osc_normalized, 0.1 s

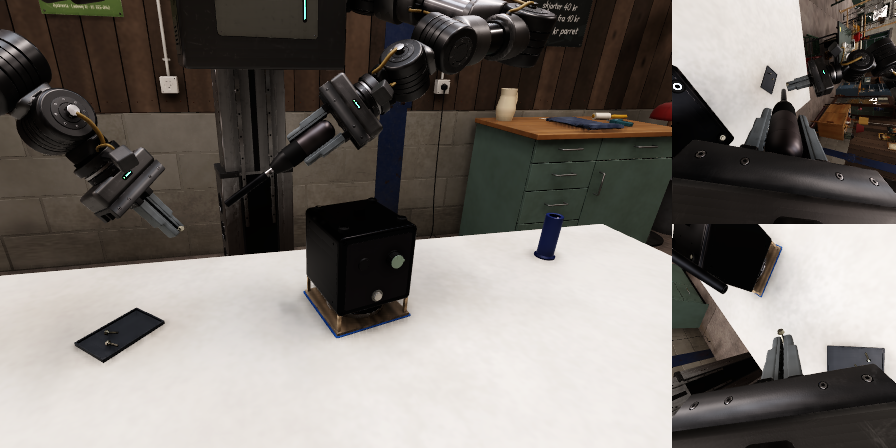R 381 -245 187, 2 57 -82, 68 -61 -41, 3. L 421 -33 311, -9 -82 -56, -51 -44 74, 35. Base. Camera 1010 -241 447, -83 38 -40, 41 91 2

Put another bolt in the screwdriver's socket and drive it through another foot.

[0.017, 0.037, 0.014, 0.056, -0.167, 0.184, 1.00, 0.000, 0.000, 0.000, 0.000, 0.000, 0.000, 1.00, 0.000, 0.000, 0.000]
